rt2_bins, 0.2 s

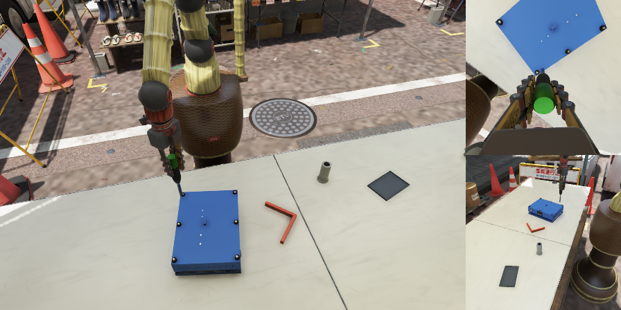R 540 -176 274, 0 -1 -100, 73 -69 1, 30. Base. Camera 1220 -98 961, -70 13 -70, 22 98 -4

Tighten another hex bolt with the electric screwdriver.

0 164 124 127 128 128 128 255 128 128 128
